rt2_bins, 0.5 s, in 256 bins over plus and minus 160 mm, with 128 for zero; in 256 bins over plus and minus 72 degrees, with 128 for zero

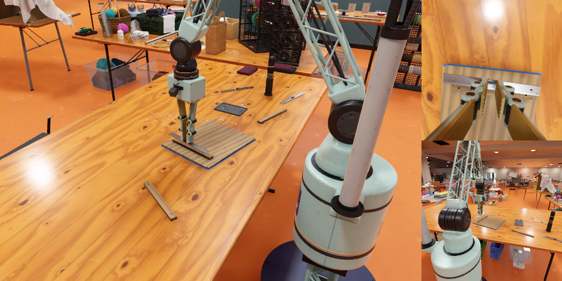R 592 63 87, 0 2 -100, 96 -28 -1, 17. Base. Camera -5 1043 728, 39 -77 -50, -89 -46 1

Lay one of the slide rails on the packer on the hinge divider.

0 129 118 122 128 128 131 255 128 128 128
